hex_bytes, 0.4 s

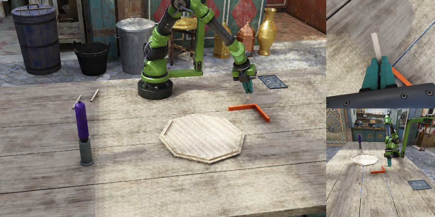R 392 699 1391, 37 92 12, 87 -30 -38, 8. Camera 1527, 0 50 87, 100 -1 0

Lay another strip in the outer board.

7228707E16FA9AA4F4FFF
